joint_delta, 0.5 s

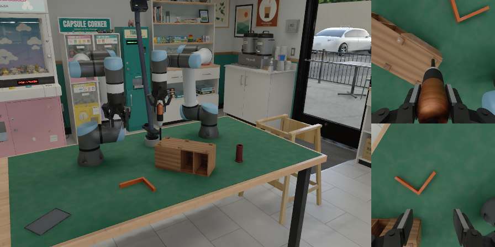R joints -11 -19 108 89 90 39, 430 -356 330, 0 0 -100, -76 -64 0, 55. L joints 48 11 78 89 90 28, 343 -100 344, 0 -1 -100, -34 -94 1, 33. Camera 1676 -737 758, -81 48 -32, 51 86 0

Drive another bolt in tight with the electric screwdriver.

L501496511507500501467
